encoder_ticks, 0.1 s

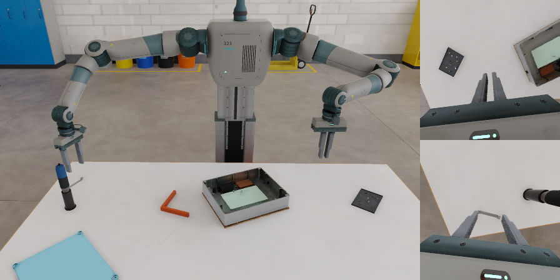R joints 40 87 -81 73 -79 50 -88, 351 -776 113, 0 0 -100, 94 -34 0, 70. L joints 55 67 -73 128 70 -86 62, 435 346 225, 0 0 -100, 4 -100 0, 14. Torso joints 871. Base. Camera 1604 -110 896, -89 -2 -46, -2 100 -1
2498,3034,1128,2879,1154,2616,1046,70,2672,2809,1216,3502,2842,1075,2752,14,871,0,0,2048

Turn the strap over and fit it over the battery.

2482,3017,1125,2816,1196,2603,1039,70,2659,2851,1246,3491,2864,1083,2927,14,871,0,0,2048
